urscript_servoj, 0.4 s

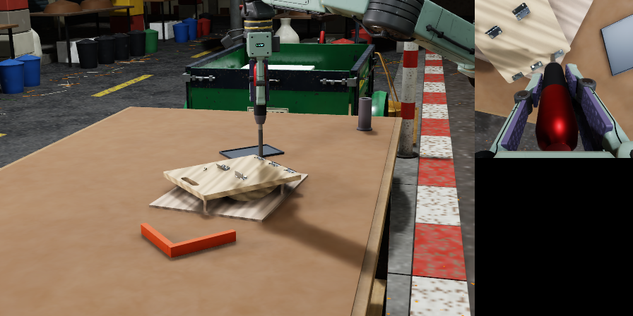R joints -55 112 86 90 67 94 -55, 749 58 198, -1 -1 -100, 31 -95 1, 29. Torso joints 609. Base. Camera 386 1511 483, 27 -92 -28, -96 -27 -2
servoj([-0.9549, 1.9584, 1.4965, 1.5734, 1.1629, 1.6410, -0.9573])
rq_move(193)
set_torso([0.609])
set_base([0.000, 0.000, 0.0000])

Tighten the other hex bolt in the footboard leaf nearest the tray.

servoj([-0.9581, 1.9559, 1.4982, 1.5817, 1.1651, 1.6361, -0.9609])
rq_move(224)
set_base([0.000, 0.000, -0.0001])
